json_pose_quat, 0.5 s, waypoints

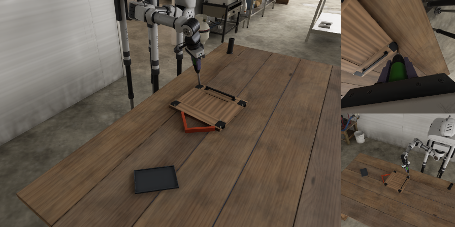R 521 -329 152, 3 34 -94, -86 48 15, 32. Base. Camera 1024 -1329 672, -44 67 -60, 83 56 0
{"arm": {"position": [0.521, -0.329, 0.152], "rotation": [0.098, -0.489, 0.855, 0.141], "gripper": 0.032}, "base": [0.000, 0.000, 0.000]}

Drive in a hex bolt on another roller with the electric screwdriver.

{"arm": {"position": [0.520, -0.337, 0.155], "rotation": [0.114, -0.488, 0.850, 0.162], "gripper": 0.000}}
